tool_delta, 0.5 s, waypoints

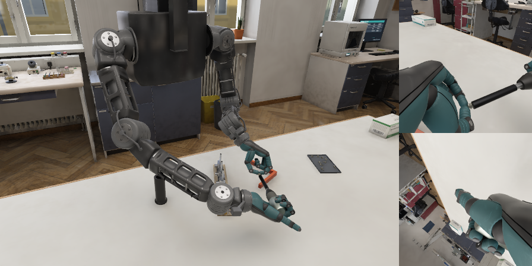R 288 502 560, 86 -50 8, 51 86 -9, 0, tips 66 95 80, 22 37 72, 5 32 65, -11 36 70. L 226 568 752, -1 80 -60, -100 4 7, 0, tips 18 -39 106, 19 -53 107, 7 -44 65, -10 -43 58. Base. Camera 685, 1 46 89, 100 -1 0

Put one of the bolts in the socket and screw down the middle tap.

R500500500500500500500t497501500i500502494m500502494r500501495 L502499502500499500500t500497500i501504497m500500499r500500500
